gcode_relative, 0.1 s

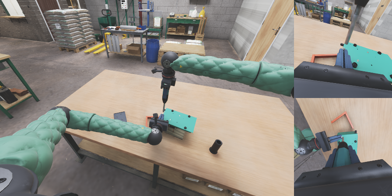R 735 105 316, 0 1 -100, 100 -1 0, 34. L 717 109 143, 97 -1 -24, -1 -100 1, 2. Base. Camera 148 29 761, 74 24 -63, 31 -95 0

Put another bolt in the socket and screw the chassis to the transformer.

T1 G91 G1 X-0.2 Y0.3 Z0.1 A0.0 B0.0 C0.0 S0.0
T2 G91 G1 X3.0 Y0.0 Z0.1 A0.2 B0.0 C-0.3 S4.8
